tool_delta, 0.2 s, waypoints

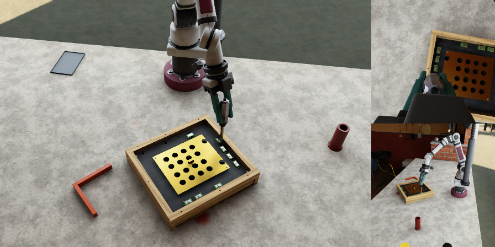R 118 791 763, 21 94 -27, -81 1 -59, 29. Camera 966, 0 73 68, 100 0 0

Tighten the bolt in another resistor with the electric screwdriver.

R498500499499499500471
